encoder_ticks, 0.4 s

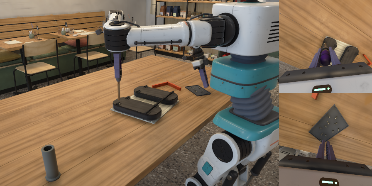R joints 71 32 -92 92 86 -96 -143, 379 -178 48, -33 -16 -93, 42 -91 0, 8. L joints 84 68 -79 99 88 -96 -96, 452 383 205, 1 0 -100, 80 -60 0, 32. Torso joints 378. Base. Camera -483 880 565, 76 -51 -40, -55 -83 0
2855,2410,1005,3095,3023,952,416,8,3005,2819,1153,3179,3053,957,961,32,378,0,0,2048

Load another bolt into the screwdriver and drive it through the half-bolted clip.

2829,2486,1061,3123,3072,1014,702,9,3004,2819,1152,3180,3053,958,961,0,379,0,0,2048
